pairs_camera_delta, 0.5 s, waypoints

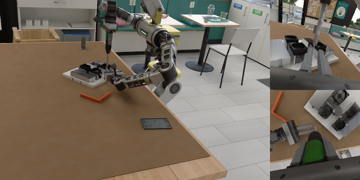R -160 -292 1761, -11 89 44, -38 -45 81, 37. L -164 -124 1821, -39 -44 81, 92 -9 39, 13. Base. Camera 818, 11 -89 -44

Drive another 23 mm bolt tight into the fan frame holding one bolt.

R: position x=-62 y=-5 z=+11 rotation rx=-0.1 ry=+0.1 rz=+0.0 grip=-37 | L: position x=+56 y=+50 z=-60 rotation rx=-14.0 ry=+0.7 rz=-3.7 | base forward=+0 left=+0 turn_left=+0.0
